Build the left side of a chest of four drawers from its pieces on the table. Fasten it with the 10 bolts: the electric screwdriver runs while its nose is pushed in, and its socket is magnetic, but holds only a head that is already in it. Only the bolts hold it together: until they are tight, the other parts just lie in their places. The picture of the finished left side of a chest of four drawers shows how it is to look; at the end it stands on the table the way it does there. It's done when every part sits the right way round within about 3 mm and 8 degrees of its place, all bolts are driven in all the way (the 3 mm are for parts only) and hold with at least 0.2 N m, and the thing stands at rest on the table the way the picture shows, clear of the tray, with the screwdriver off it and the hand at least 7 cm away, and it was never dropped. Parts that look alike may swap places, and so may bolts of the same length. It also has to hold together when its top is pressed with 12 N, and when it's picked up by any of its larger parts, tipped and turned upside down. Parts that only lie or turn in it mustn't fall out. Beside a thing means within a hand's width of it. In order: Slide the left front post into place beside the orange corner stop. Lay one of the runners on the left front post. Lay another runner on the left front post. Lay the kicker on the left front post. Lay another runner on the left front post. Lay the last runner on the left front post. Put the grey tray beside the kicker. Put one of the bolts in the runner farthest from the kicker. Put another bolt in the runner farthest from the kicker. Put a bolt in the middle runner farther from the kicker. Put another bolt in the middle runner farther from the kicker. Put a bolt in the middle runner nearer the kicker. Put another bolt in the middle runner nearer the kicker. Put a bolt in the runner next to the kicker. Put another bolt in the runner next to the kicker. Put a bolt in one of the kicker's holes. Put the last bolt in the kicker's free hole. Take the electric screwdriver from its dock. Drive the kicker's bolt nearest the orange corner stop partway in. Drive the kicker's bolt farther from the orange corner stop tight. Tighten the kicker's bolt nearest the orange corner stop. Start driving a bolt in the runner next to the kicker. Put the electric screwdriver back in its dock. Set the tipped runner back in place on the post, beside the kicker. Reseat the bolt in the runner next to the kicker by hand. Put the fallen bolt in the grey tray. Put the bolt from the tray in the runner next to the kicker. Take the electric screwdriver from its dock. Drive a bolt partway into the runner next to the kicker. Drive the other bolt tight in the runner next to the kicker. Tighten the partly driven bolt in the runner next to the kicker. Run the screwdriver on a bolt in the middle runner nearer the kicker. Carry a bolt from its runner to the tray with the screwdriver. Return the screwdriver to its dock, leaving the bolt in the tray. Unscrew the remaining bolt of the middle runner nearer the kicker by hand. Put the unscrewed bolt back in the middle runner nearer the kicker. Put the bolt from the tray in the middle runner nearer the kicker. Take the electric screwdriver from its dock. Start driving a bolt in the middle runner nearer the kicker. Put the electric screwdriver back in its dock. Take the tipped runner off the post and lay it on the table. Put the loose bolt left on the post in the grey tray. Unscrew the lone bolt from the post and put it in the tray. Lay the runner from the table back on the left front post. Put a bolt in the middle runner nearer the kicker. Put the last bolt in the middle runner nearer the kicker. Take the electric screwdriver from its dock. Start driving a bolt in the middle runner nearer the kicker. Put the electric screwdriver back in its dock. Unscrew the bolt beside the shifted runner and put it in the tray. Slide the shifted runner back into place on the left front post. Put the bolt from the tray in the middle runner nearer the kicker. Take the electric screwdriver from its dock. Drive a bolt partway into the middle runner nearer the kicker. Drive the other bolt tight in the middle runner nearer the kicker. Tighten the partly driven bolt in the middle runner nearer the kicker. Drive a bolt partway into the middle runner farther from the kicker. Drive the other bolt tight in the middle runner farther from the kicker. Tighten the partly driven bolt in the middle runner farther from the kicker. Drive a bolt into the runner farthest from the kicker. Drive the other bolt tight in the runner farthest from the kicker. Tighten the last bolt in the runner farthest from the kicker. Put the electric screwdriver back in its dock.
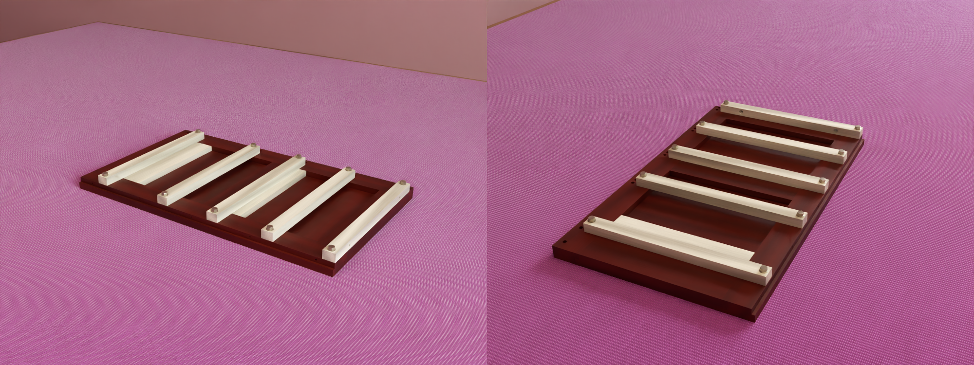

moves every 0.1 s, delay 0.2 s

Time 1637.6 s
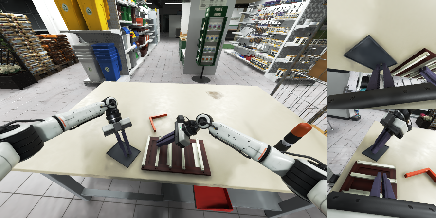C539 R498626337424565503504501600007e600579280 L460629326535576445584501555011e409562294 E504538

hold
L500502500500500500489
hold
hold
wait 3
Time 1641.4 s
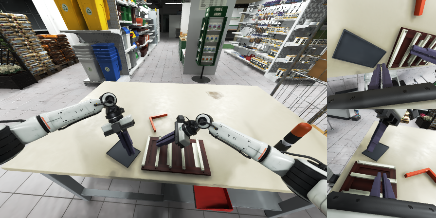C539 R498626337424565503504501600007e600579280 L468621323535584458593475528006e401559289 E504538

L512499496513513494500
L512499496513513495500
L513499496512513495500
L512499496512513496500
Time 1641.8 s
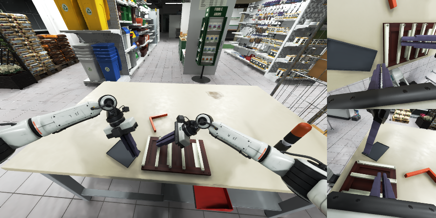C539 R498626337424565503504501600007e600579280 L473621321535588469593464504006e398559287 E504538

L512499496513513496500
L512499496513513496500e496496498
L512499496513514497500
L512499496513514498500
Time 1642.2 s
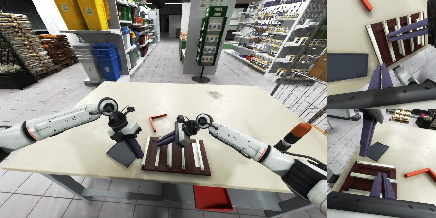C539 R498626337424565503504501600007e600579280 L479620319536591479589460477006e396559285 E504538

L512499496513514498500
L512498496513514498500
L512499496513514499500
L512499496513514500500
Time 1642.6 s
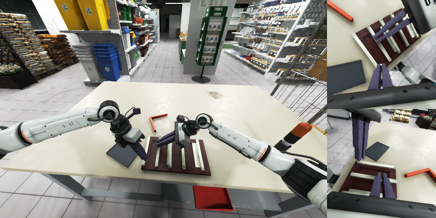C539 R498626337424565503504501600007e600579280 L485619317535593490580465451006e396558285 E504538

L512499496513514500500
L512499496513514500500
L512499496513514501500
L512498496513514502500
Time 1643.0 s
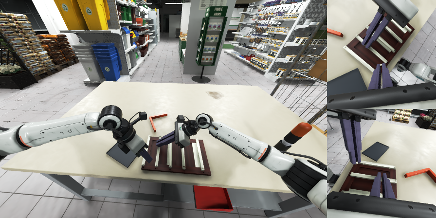C539 R498626337424565503504501600007e600579280 L491618315534594502567477430006e396558286 E504538

L511499496512513502500
L509502496510511501500
L507505497508509501500
L504509499
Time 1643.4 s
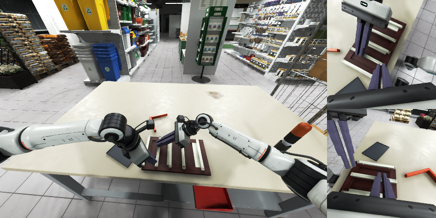C539 R498626337424565503504501600007e600579280 L496617313533593513551494415006e399559288 E504538

L501511500501501500500
L500508500
L500504500
L500502501
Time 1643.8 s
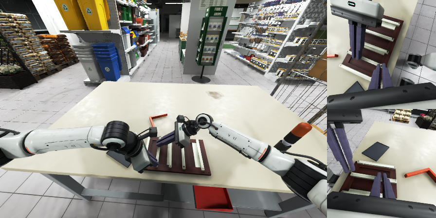C539 R498626337424565503504501600007e600579280 L497620312533593516546499411006e400561288 E504538

L500502501
hold
hold
hold
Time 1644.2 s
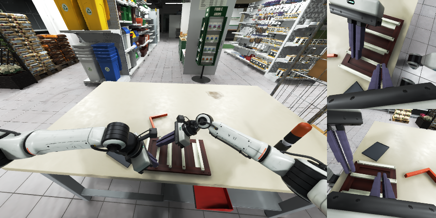C539 R498626337424565503504501600007e600579280 L498621312534593516546499411006e400561288 E504538

hold
hold
hold
hold
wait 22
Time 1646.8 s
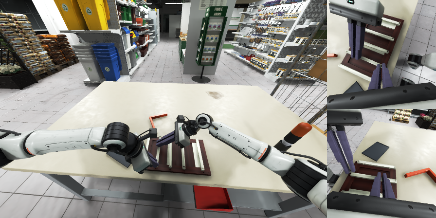C539 R498626337424565503504501600007e600579280 L498621312533593516546499411006e400561288 E504538

hold
hold
hold
hold
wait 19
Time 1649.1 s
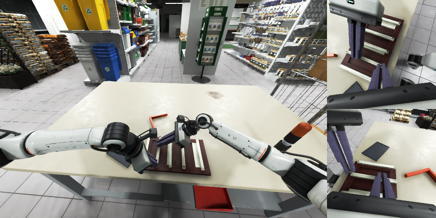C539 R498626337424565503504501600007e600579280 L498621312533593516546499411006e400561288 E504538

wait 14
L500501500
L500503500500501500500
L499504500
L499504501
hold
L501502500
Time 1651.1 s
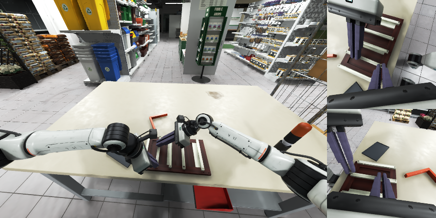C539 R498626337424565503504501600007e600579280 L497622312534593516545499411006e400562287 E504538

hold
L500502501
L500502501
L500502500
L501502500
